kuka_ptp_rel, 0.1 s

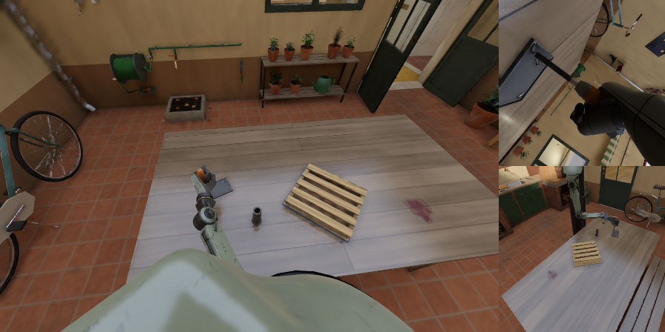R joints -81 1 99 -56 -25 -35, 307 585 161, 92 38 -6, -39 92 -5, 0, tips 44 76 123, 27 49 77, 7 48 77, -13 45 71. Torso joints 629. Base. Head 50 50. Camera 80 59 845, 41 49 -77, 76 -64 0

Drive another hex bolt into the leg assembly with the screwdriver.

PTP_REL {A1 -1.98, A2 1.00, A3 -0.90, A4 -4.94, A5 -5.88, A6 4.54}
SET_ring({ring_x 1.2, ring_y -0.8, ring_z 0.0})
